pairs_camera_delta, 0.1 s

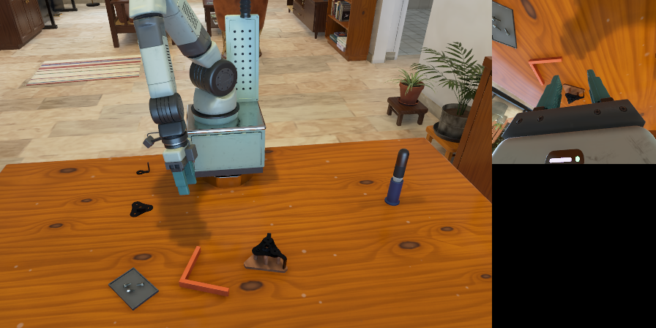R -163 58 1075, 17 89 42, 19 -44 88, 50. Camera 817, -1 -84 -55

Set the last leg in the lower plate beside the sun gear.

position x=-44 y=-18 z=+25 rotation rx=+5.3 ry=+14.9 rz=+3.3
